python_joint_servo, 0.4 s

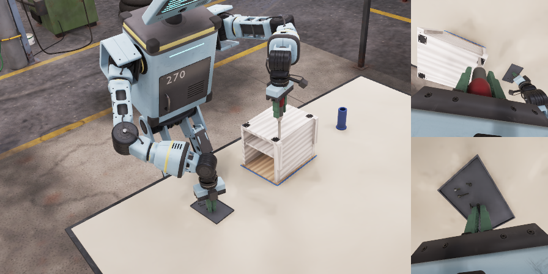R joints 78 32 -83 75 -112 75 -121, 528 -218 15, 0 0 -100, 26 97 0, 6. L joints 118 16 -95 68 -79 92 66, 571 96 328, -1 0 -100, 26 -97 0, 36. Torso joints 477. Base. Camera 1652 -916 1272, -69 44 -57, 59 80 -10
right.servo_j([1.353, 0.557, -1.457, 1.304, -1.954, 1.307, -2.106])
right.gripper.move(0.006)
left.servo_j([2.060, 0.284, -1.658, 1.183, -1.378, 1.612, 1.156])
left.gripper.move(0.036)
torso.move(0.477)
base.move(0.000, 0.000, 0.000)

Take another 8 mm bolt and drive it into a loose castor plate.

right.servo_j([1.352, 0.556, -1.457, 1.300, -1.955, 1.305, -2.108])
right.gripper.move(0.008)
left.servo_j([2.059, 0.284, -1.658, 1.183, -1.378, 1.611, 1.156])
left.gripper.move(0.026)
